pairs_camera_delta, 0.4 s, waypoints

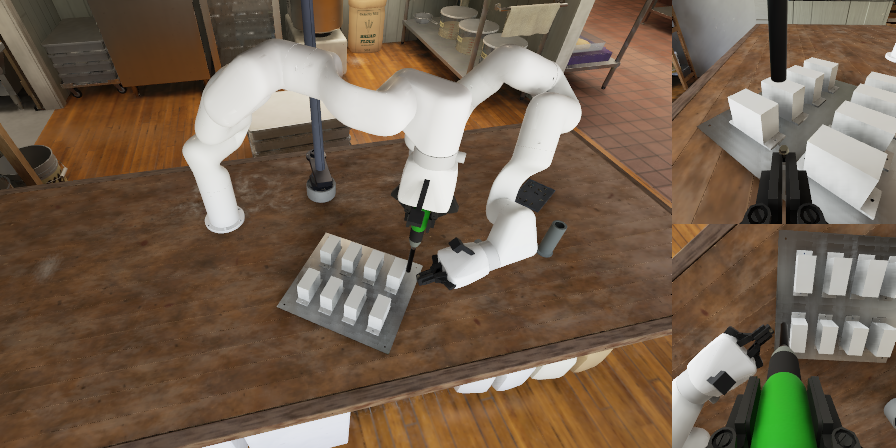R 176 -14 787, 0 70 71, -93 -27 26, 34. L 232 136 965, -94 34 1, -24 -70 68, 2. Camera 1624, 0 -70 -71

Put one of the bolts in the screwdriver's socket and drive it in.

R: position x=+21 y=-9 z=-4 rotation rx=+0.1 ry=-9.6 rz=-9.7 grip=-34 | L: position x=-7 y=+5 z=-5 rotation rx=-0.1 ry=+0.6 rz=+1.1 grip=-2
